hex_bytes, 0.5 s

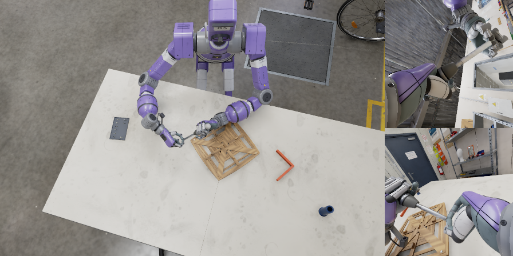R -100 1566 610, 81 57 13, 16 0 -99, 0, tips 18 40 106, 19 52 108, 7 45 65, -10 42 58. L -3 1449 569, -14 -24 -96, 72 64 -26, 0, tips 35 -63 103, 20 -37 69, 6 -35 68, -9 -32 62. Base. Camera 1689, -3 92 40, 100 3 0

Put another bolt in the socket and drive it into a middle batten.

8057E87F7800800800FFF800800800800800800800800800800800800800800800800800800FFF8008008008008008007F280180A800800800800800800
